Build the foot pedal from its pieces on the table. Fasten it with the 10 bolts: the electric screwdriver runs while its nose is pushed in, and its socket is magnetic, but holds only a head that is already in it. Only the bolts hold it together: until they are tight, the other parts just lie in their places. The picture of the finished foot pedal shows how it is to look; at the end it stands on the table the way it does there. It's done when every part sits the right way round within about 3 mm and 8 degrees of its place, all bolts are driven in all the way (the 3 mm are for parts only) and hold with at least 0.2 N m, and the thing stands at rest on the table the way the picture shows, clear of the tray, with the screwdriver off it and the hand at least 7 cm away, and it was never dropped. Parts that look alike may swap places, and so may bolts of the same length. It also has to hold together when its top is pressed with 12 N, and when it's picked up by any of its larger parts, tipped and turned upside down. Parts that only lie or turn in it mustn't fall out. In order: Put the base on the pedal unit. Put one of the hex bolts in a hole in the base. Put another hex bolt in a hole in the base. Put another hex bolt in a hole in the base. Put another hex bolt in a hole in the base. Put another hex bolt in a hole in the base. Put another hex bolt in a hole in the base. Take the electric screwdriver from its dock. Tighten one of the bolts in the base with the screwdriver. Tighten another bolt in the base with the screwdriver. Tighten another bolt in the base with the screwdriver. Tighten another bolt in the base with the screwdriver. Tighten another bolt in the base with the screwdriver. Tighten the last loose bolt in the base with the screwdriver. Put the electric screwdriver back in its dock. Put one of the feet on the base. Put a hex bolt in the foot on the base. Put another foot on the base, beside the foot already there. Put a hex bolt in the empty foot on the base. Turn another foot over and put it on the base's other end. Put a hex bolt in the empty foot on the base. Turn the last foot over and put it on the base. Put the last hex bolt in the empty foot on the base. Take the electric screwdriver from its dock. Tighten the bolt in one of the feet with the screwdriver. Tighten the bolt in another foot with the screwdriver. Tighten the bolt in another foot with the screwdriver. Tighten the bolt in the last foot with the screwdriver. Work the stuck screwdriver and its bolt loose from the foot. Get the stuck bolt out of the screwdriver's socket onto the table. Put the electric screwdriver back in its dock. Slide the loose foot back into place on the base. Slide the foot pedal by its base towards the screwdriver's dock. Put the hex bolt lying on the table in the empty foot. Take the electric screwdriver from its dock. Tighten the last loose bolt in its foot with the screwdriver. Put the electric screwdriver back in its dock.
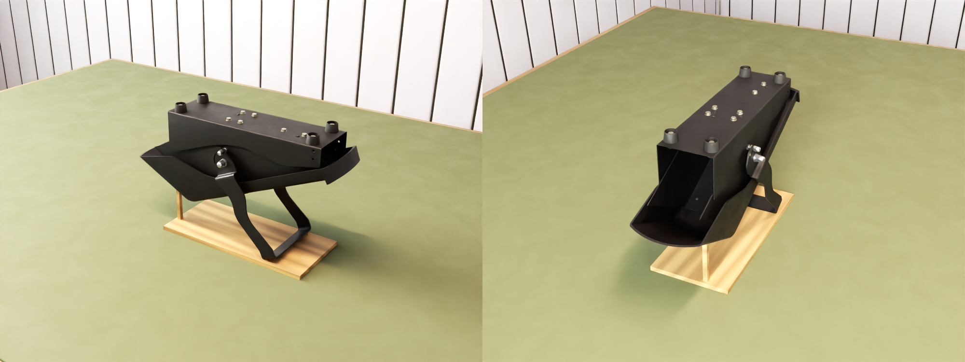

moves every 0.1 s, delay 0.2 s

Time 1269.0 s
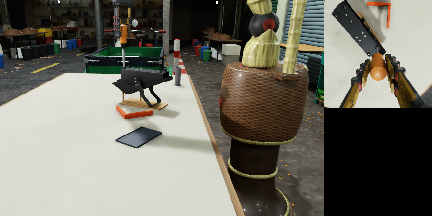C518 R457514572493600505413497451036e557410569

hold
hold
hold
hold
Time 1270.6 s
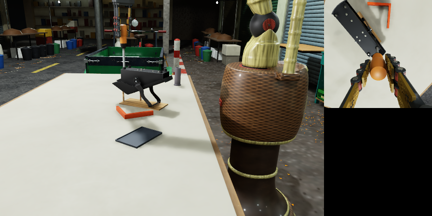C518 R457514572493600505413496450036e557410569

hold
hold
hold
hold
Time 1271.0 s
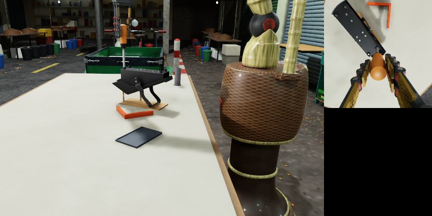C518 R457514572493600505413496450036e557410569

hold
hold
hold
hold
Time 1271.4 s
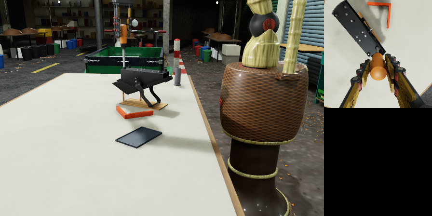C518 R457514572493600505413496450036e557410569

hold
hold
R504514500499499498500
R504514500500496498500
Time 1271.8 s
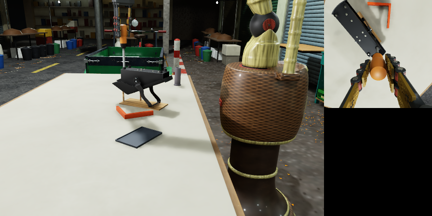C518 R457514572493600505413496450036e557410569

R504514500500493498500
hold
hold
hold
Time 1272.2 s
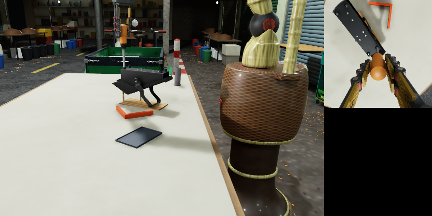C518 R457514572493600504416497446036e557410569

hold
hold
hold
hold
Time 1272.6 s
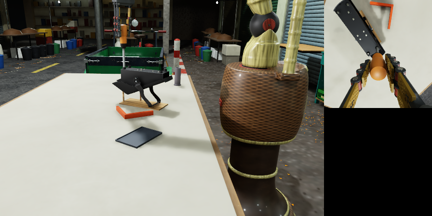C518 R457514572493600504417496445036e557410569

hold
hold
hold
hold
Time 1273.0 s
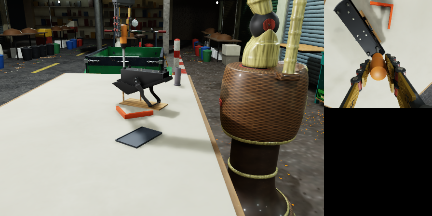C518 R457514572493600504417496445036e557410569

hold
hold
hold
hold
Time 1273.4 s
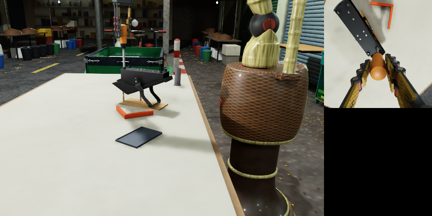C518 R457514572493600504417496445036e557410569

hold
hold
hold
hold
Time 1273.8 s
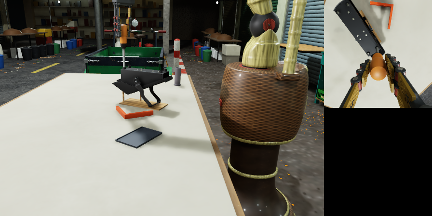C518 R457514572493600504417496445036e557410569

hold
hold
hold
hold
